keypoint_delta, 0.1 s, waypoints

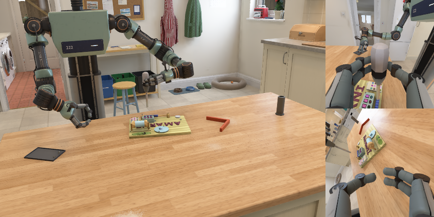R -369 512 1296, 77 57 27, -20 63 -75, 14, tips 0 -16 130, 12 15 131, -12 15 131. L -101 385 1509, -95 17 -25, -25 0 97, 27, tips 0 22 144, 12 -23 146, -12 -22 146. Base. Camera 617, -1 34 94, 100 4 0

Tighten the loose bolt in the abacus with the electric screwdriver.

R499500500500502496501497504t500500500i500500500m500499500 L482502489502500502490501529t500469484i500526490m500524491 B500500500
